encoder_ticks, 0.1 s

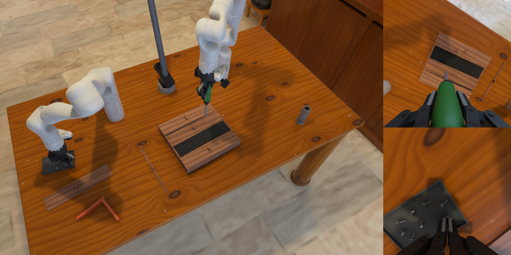R joints -14 54 70 129 -75 54 -88, 247 -632 789, 5 -5 -100, 66 75 0, 2. L joints 26 18 -22 85 7 77 -79, 381 41 1074, 1 -1 -100, 50 -87 1, 39. Camera 1078 -391 1966, -51 27 -82, 45 89 1
1885,2668,2839,3516,1193,2663,1044,2,2344,2255,1795,3016,2131,2929,1152,39

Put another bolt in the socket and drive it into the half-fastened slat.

1885,2665,2840,3516,1194,2662,1044,0,2344,2254,1795,3014,2131,2930,1152,0
